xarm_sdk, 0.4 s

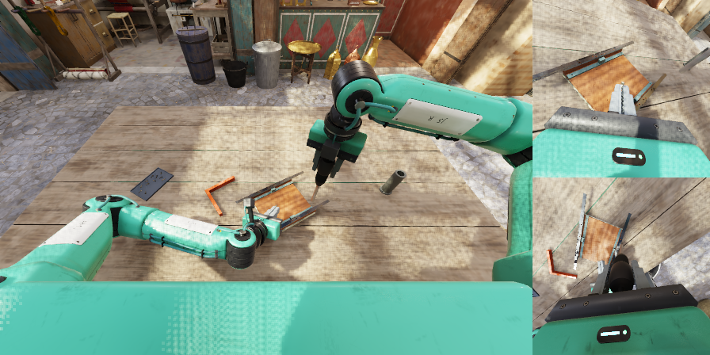R 442 -151 277, 0 0 -100, -50 -86 0, 38. L 427 -30 76, 75 -44 -49, -38 -90 23, 2. Base. Head 0 52. Camera 130 1 643, 61 0 -79, 0 -100 0
right.set_servo_cartesian([442.4, -151.0, 276.6, 179.8, 0.1, -30.3])
right.set_gripper_position(291)
left.set_servo_cartesian([427.5, -29.7, 75.7, 155.5, -57.1, -1.7])
left.set_gripper_position(14)
base.move(0.0, 0.0, 0.0)
head.move(0.0, 52.0)

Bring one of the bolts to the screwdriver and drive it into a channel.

right.set_servo_cartesian([442.3, -151.3, 271.6, 179.8, 0.0, -30.2])
right.set_gripper_position(215)
left.set_servo_cartesian([395.0, -114.1, 81.0, 172.1, -77.5, -22.3])
left.set_gripper_position(0)
base.move(0.0, 0.2, 0.0)
head.move(0.1, 52.0)
